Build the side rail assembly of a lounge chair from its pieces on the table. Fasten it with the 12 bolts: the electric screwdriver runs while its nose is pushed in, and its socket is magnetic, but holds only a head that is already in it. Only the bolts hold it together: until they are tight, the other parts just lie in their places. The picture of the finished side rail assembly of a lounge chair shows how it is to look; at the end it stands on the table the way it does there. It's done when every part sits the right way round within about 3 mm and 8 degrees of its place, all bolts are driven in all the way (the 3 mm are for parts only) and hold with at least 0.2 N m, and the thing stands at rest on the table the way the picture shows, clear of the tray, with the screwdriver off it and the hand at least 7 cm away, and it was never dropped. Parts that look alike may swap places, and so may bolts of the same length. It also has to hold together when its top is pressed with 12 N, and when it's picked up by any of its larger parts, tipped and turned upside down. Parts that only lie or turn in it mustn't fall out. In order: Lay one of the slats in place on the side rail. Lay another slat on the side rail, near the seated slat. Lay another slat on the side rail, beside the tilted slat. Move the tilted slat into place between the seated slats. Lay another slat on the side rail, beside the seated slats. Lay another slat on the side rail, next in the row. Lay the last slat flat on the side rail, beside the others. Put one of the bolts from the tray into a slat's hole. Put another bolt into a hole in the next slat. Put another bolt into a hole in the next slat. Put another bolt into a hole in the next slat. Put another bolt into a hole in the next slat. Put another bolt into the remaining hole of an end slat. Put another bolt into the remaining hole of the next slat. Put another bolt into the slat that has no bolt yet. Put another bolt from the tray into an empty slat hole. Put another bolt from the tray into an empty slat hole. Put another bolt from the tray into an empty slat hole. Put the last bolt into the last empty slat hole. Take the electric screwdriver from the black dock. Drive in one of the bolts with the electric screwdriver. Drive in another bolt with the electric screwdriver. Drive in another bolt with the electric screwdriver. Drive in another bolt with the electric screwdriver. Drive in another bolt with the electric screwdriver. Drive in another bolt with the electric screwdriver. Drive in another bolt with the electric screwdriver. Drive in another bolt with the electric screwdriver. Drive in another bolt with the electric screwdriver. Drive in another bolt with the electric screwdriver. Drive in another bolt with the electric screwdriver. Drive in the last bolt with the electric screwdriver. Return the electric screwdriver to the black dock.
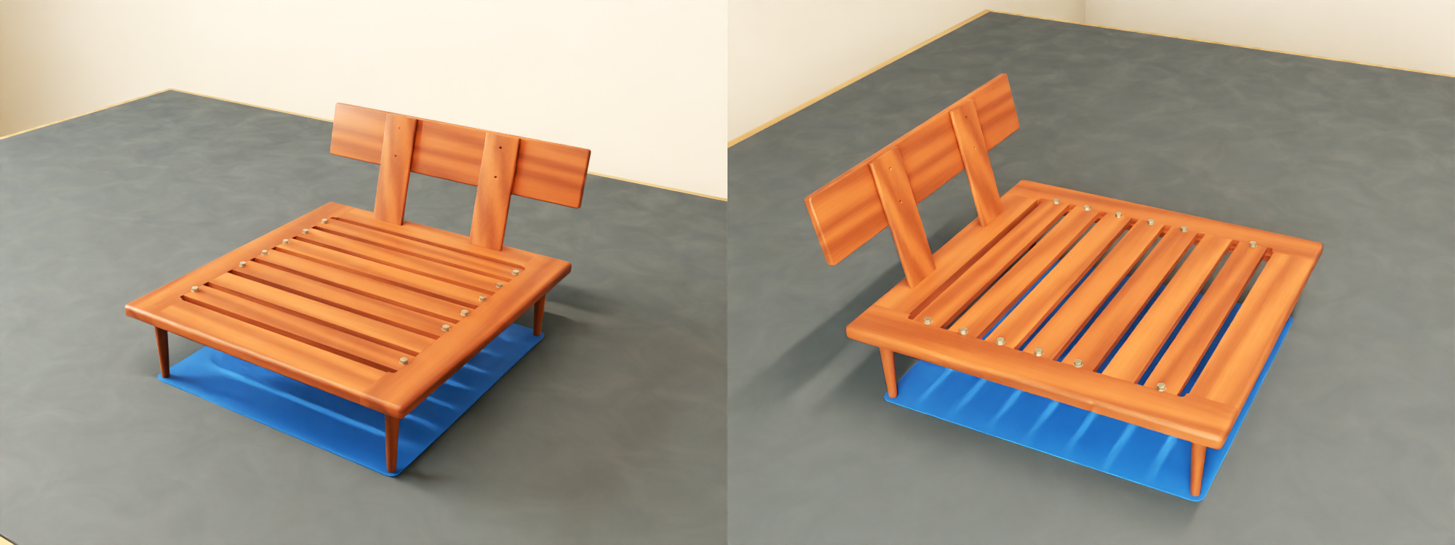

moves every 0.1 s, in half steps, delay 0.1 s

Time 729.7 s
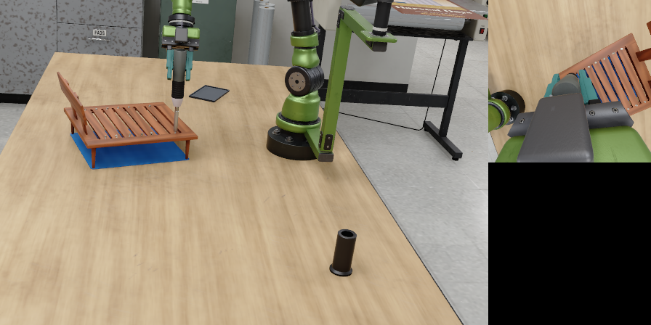C523 R475626673504589455401499489036e545553717

hold
hold
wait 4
R501498502
R500502500
R500506500
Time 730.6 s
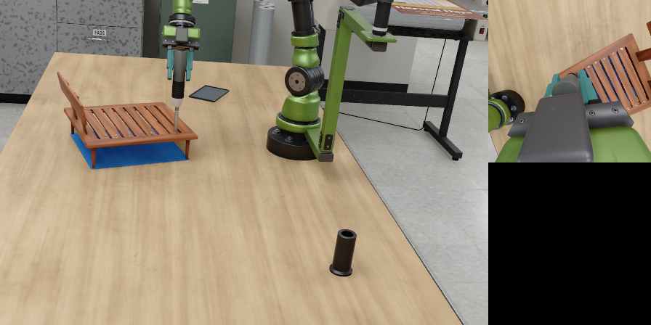C523 R474626673504589455401499489036e545553717

R500508500
R500510500
R500510500
hold
R500508500
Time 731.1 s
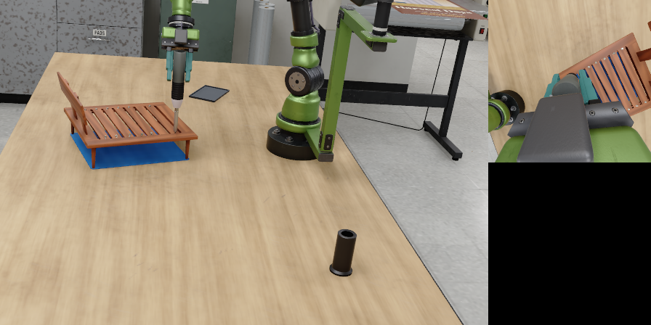C523 R474627673504589456401499489036e544553717

hold
hold
hold
hold
hold
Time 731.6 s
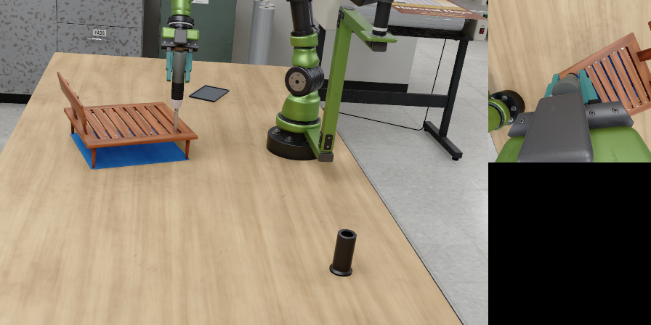C523 R474627673505589456401500489036e544553717

hold
hold
hold
hold
hold
